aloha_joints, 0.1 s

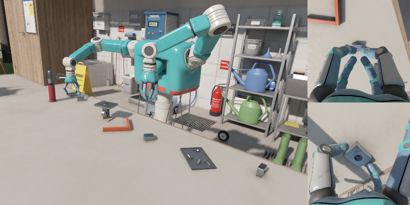R joints 62 83 -78 92 93 -67 -167, 445 -487 26, -1 1 -100, -99 -15 0, 54, tips 0 -34 123, 96 0 108, 0 33 123, -96 0 109. L joints 125 71 -124 121 -68 60 -103, 394 269 179, 0 -1 -100, -94 -34 0, 16, tips 0 15 123, 15 0 123, 0 -15 123, -15 0 123. Torso joints 379. Base. Camera 1041 986 470, -66 -69 -31, -73 68 6
[2.183, 1.247, -2.159, 2.118, -1.182, 1.051, -1.795, 0.13, 0.000, 0.015, 0.123, 0.015, 0.000, 0.123, 0.000, -0.015, 0.123, -0.015, 0.000, 0.123, 1.074, 1.449, -1.366, 1.608, 1.626, -1.162, -2.914, 0.42, 0.000, -0.034, 0.123, 0.096, 0.000, 0.108, 0.000, 0.033, 0.123, -0.096, 0.000, 0.109, 0.379, 0.000, 0.000, 0.000]

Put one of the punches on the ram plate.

[2.183, 1.248, -2.159, 2.118, -1.183, 1.051, -1.795, 0.13, 0.000, 0.014, 0.123, 0.015, 0.000, 0.123, 0.000, -0.015, 0.123, -0.015, 0.000, 0.123, 1.065, 1.439, -1.369, 1.602, 1.617, -1.149, -2.912, 0.43, 0.000, -0.034, 0.123, 0.096, 0.000, 0.109, 0.000, 0.033, 0.123, -0.096, 0.000, 0.108, 0.379, 0.000, 0.000, 0.000]
